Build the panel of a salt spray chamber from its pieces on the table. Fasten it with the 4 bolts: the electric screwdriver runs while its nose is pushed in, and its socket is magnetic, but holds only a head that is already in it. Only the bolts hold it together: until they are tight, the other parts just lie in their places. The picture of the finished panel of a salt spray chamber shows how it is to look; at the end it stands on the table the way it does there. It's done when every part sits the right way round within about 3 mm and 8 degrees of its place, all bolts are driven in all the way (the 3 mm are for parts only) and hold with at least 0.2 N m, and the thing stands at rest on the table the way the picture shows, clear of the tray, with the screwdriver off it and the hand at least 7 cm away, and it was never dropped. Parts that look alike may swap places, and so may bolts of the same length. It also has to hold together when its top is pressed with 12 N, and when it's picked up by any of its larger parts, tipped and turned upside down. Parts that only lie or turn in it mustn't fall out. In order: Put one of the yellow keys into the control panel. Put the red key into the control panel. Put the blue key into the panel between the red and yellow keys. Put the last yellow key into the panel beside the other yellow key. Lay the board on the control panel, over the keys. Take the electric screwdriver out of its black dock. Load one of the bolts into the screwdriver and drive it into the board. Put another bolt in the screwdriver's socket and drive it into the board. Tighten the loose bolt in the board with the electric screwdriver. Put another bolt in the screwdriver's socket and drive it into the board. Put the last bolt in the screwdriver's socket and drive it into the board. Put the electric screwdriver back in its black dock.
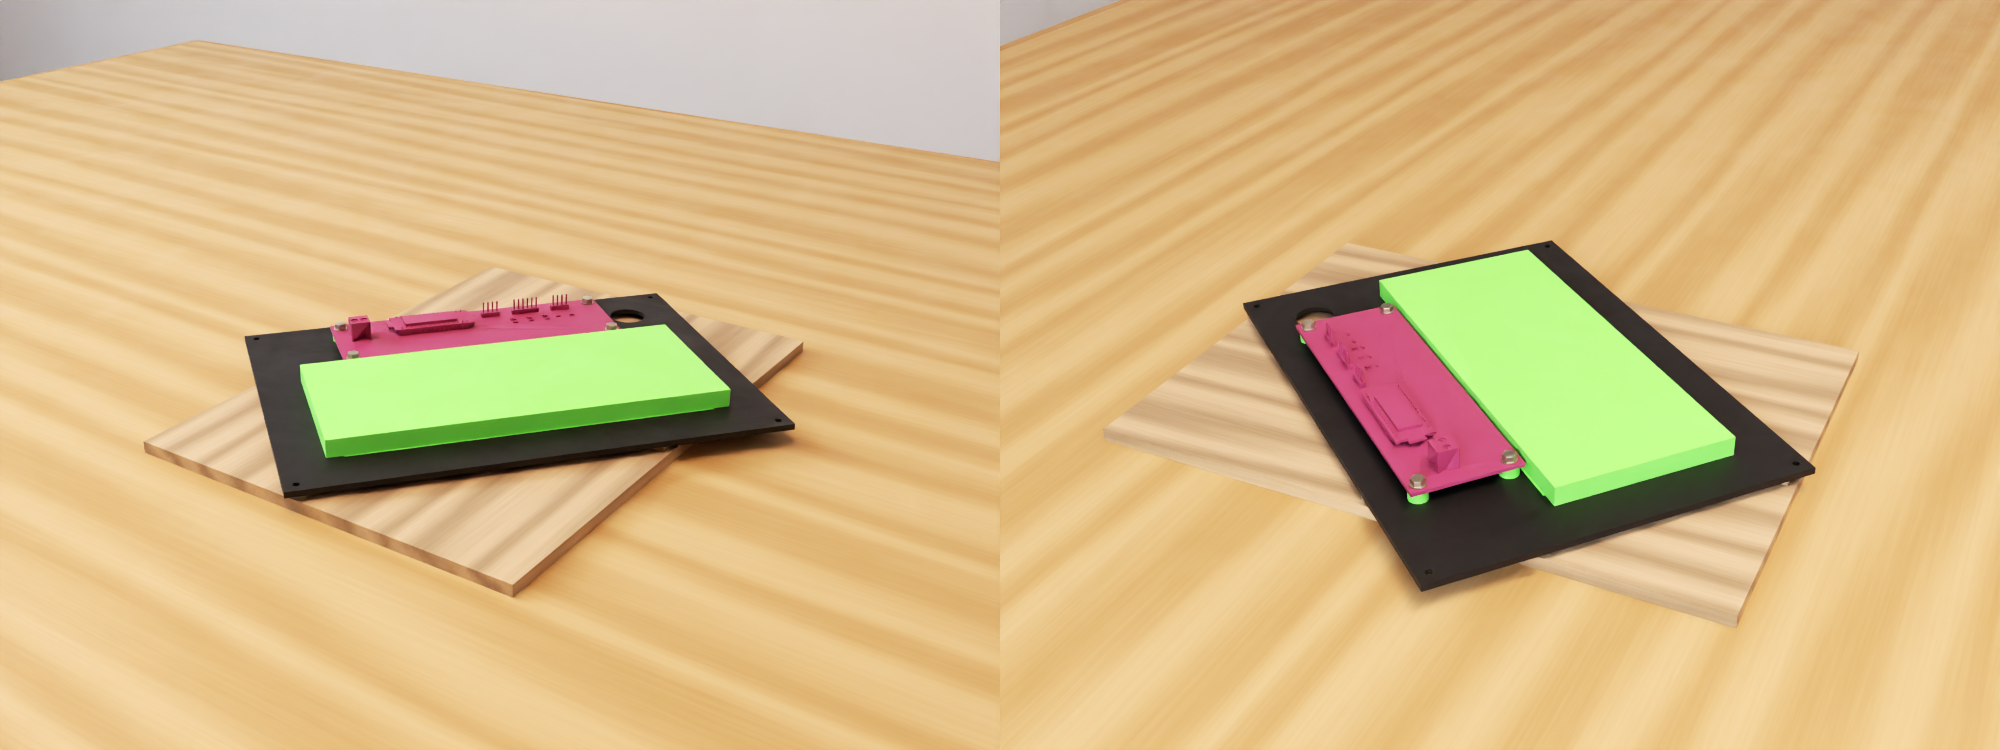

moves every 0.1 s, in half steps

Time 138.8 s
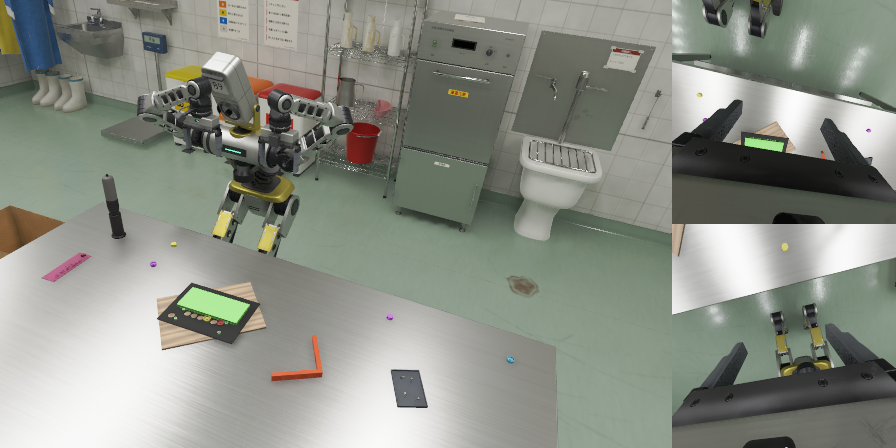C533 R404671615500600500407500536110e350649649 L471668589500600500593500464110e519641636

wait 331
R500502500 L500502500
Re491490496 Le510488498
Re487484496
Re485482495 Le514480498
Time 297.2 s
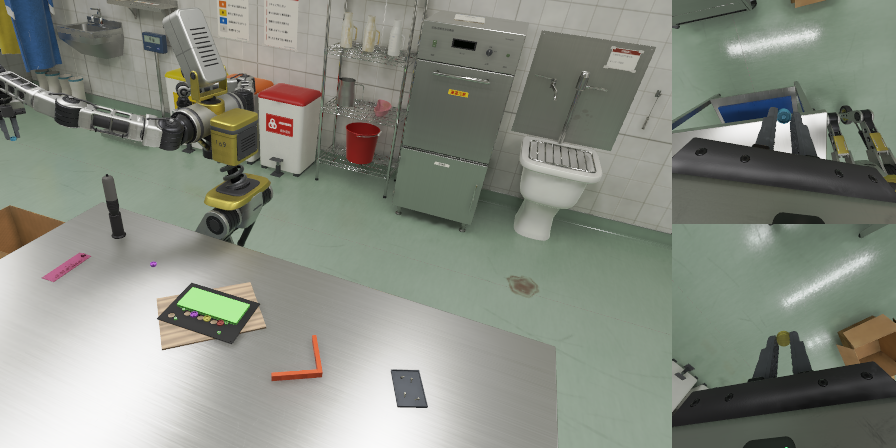C533 R339726777500600500440500420017e408665799 L236678625500600500568500573019e303642605

R497500496 L503498495500498500500 B504500501
R496500496 L504500488 B500500506
R488498492500498500500 L508500479500496500500 B500500514
R479498487500494500500 L509500469500494500500 B500500523
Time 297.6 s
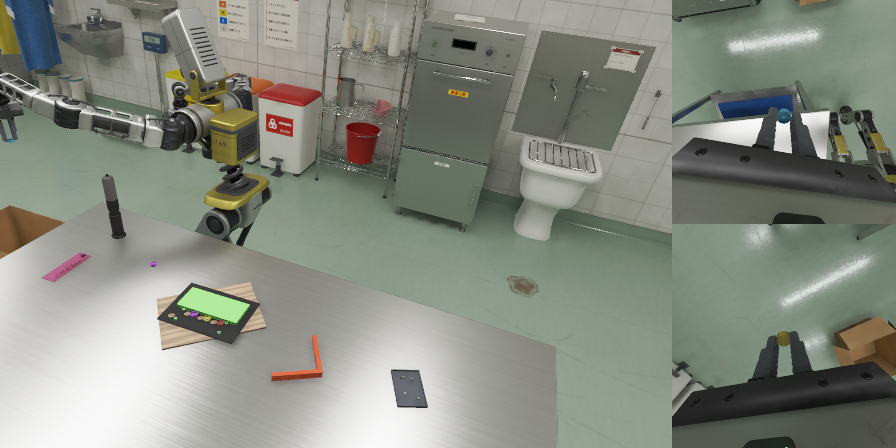C533 R334726774500600500444500417017e403665799 L238678617500600500565500576019e304642601

R473500482500492500500 L511500461500494500500 B500500531
R474500480500492500500 L515500456500492500500 B500500539
R475500478500492500500 L518500455500492500500 B501500547
R475500478500492500500 L519502458501492498500 B501500554
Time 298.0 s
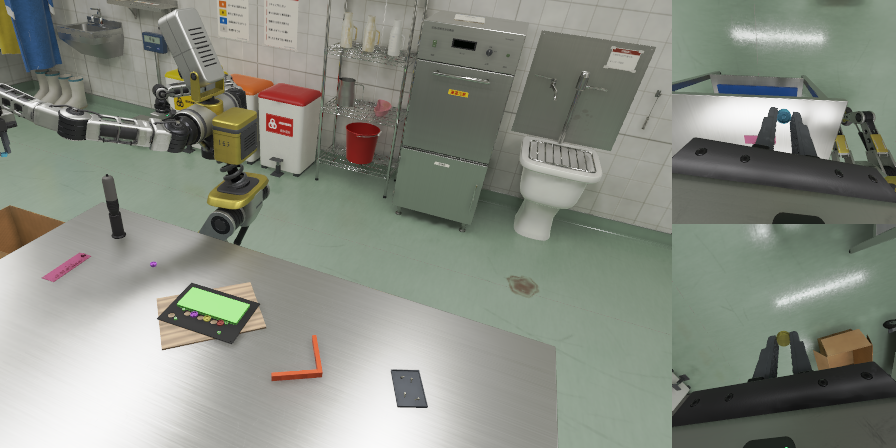C533 R317726759500600500460500408017e382666796 L250678588500600500550500587019e316643583

R478500478502494501500 L520500461501494498500 B500500561
R482500478502494501500 L520498465500494500500 B500500567
R486500479499494502500 L522498471500494500500 B500500572
R487500482499494502500 L520500474500494500500 B500500575
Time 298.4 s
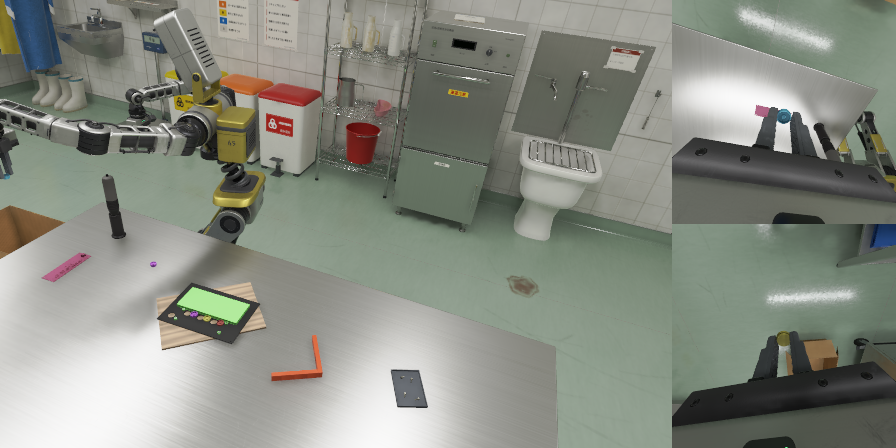C533 R297726735500600500484500401017e354666786 L275678552501600500527500596019e339644562

R490500484500496500500 L517500479500496500500 B500500579
R492498485500496500500 L517500484500496500500 B500500582
R493500487 L515500487 B500500584
R496500491500498500500 L511500492500498500500 B500500584
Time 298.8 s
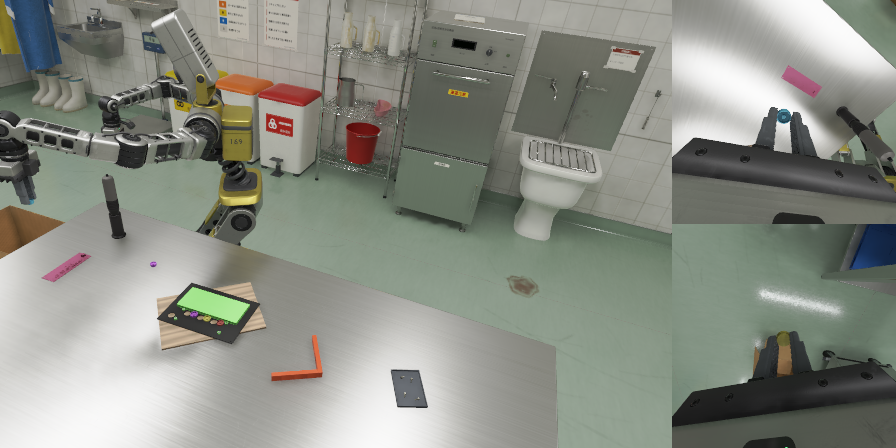C533 R284726703500600500511500401017e325667767 L311678521501600500500500600019e371645547

R500500496 L506500496 B500500583
B500500582
R501500503 L497498501 B500500580
R500500504 L492498503 B500500578
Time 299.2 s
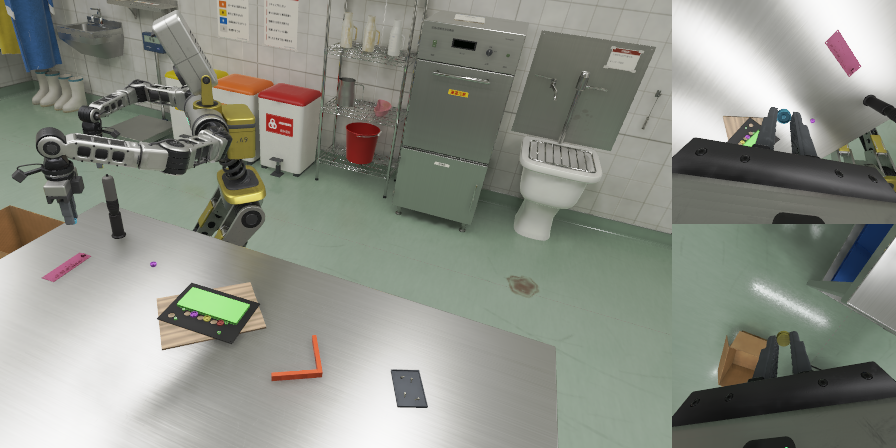C533 R279726673500600500535500406017e304667744 L350678503500600500476500597019e402645542

R500500509499502502500 L488500505500502500500 B500500573
R500500513500504500500 L483500507500504500500 B500500568
R500500518500504500500 L476500508500504500500 B500500563
R498500521500504500500 L470500505500504500500 B500500557
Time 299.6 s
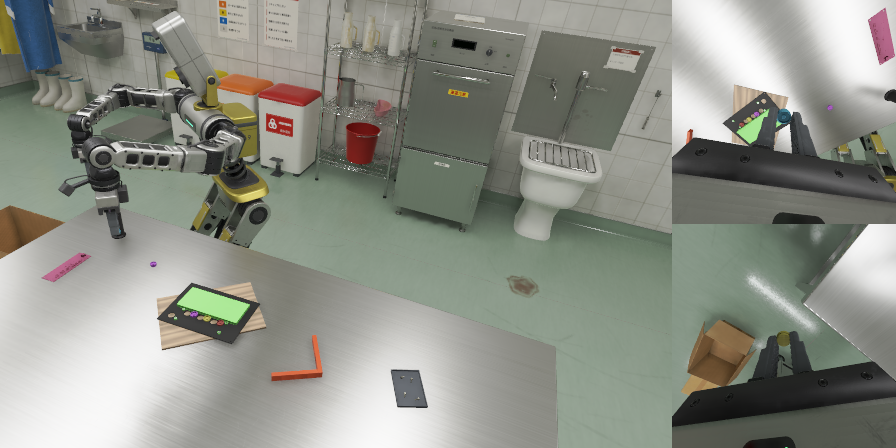C533 R281726651500600500551500414017e291666724 L380678496500600501459500591019e426644544

R497500523500506500500 L469500504500506500500 B500500550
R495500527500506500500 L463500506500508500500 B500500542
R495500529500506500500 L459500506498506499500 B500500534
R494500530500508500500 L455500504498506499500 B500500526
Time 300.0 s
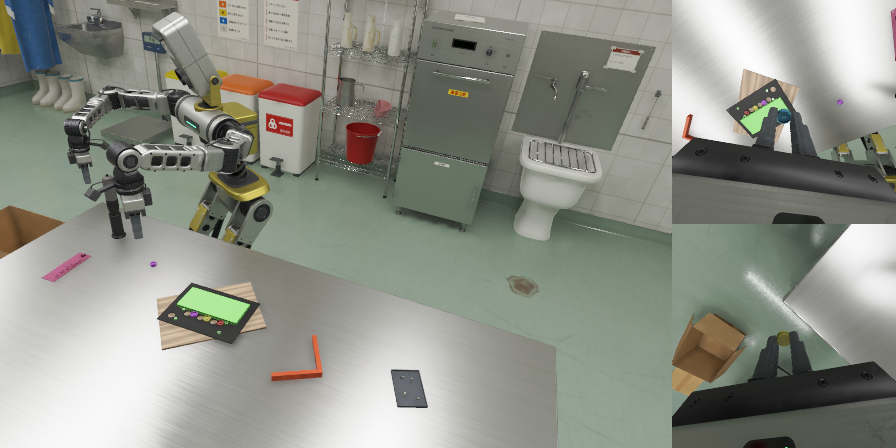C533 R283726642500600500557500418017e286666714 L392678495500600500453500588019e436643548

R493500532500508500500 L453500504500508500500 B500500517
R492500534500508500500 L453500505500508500500 B500500508
R492500534500508500500 L453500505500508500500
R493500528500506500500 L460498504500506500500
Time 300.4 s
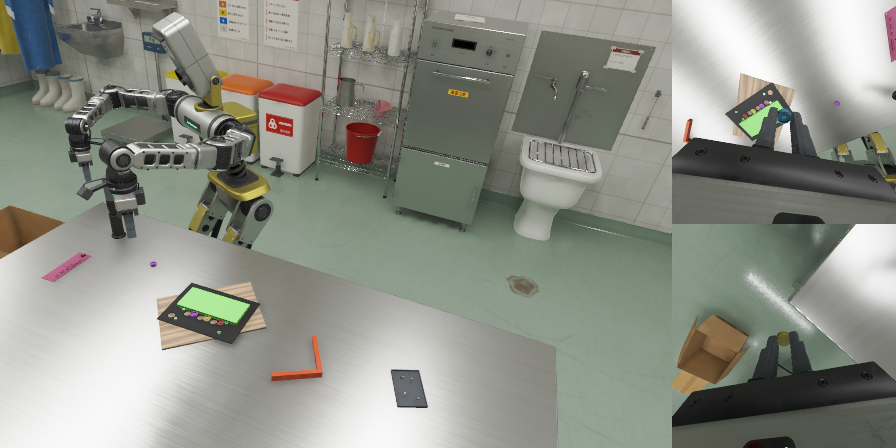C533 R282726646499600500554500416017e285666717 L386678495500600500456500590019e431643549

R496500518500504500500 L472500502500504500500
R498500508 L487500500
R500500504 L496500500
hold
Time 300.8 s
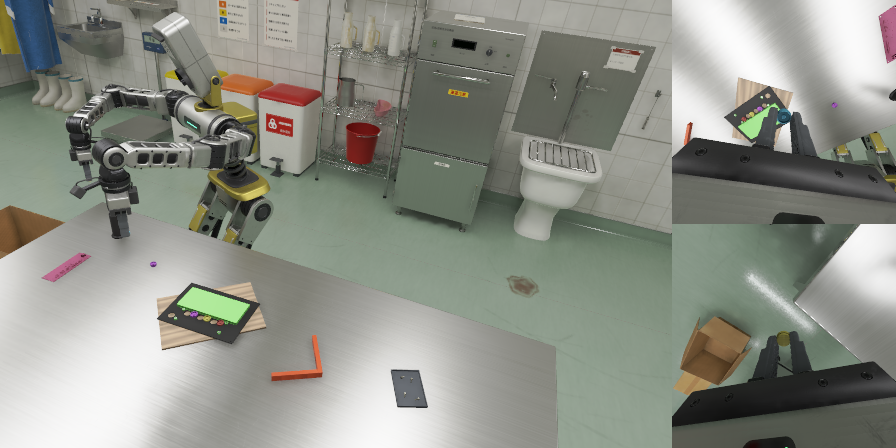C533 R281726648500600500553500415017e286666720 L383678495500600500457500590019e427642549

L500500500
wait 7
L502502501
L507508499500498500500
L517518497500494500500
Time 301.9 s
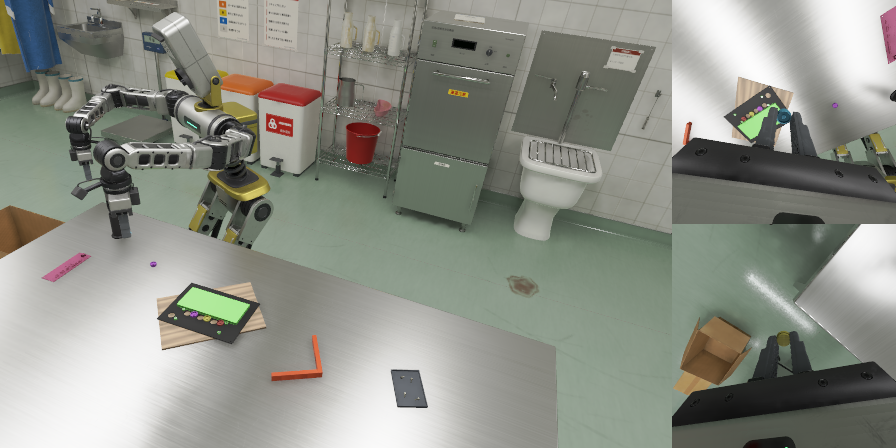C533 R281726648500600500553500415017e286666720 L384679495500600500456500590019e428643549

L530534497500490500500
L547546496500486500500
L563556496500480500500
L571564493500474500500
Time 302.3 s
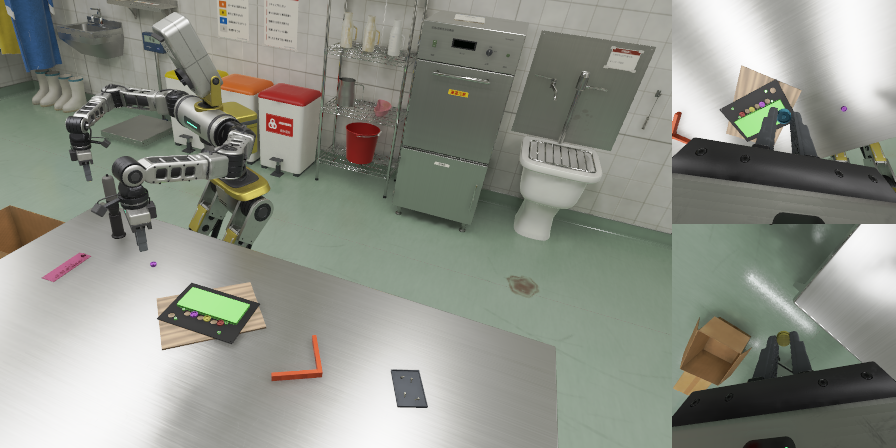C533 R281726648500600500553500415017e286666720 L395690494501600500445500584019e439647548

L573568492500472500500
L571570493502470501500
L570570490502468501500
L570570490500466500500
